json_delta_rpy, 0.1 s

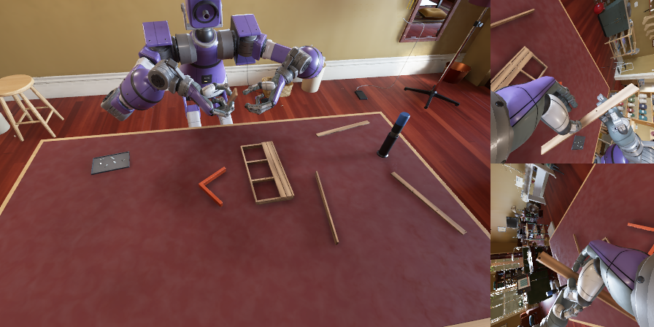R 570 7 367, 4 100 4, 71 1 -70, 7, tips 17 31 106, 18 63 107, 7 45 63, -10 43 56. L 527 65 328, -11 -99 -9, -71 2 71, 28, tips 15 -26 125, 24 -68 126, 6 -68 126, -10 -40 66. Base. Camera 1219 -158 789, -65 21 -73, 28 96 2

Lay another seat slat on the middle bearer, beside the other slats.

{"right": {"grip": 0.00}, "base": {"forward": -4.2, "left": -13.6, "turn_left": -1.3}}
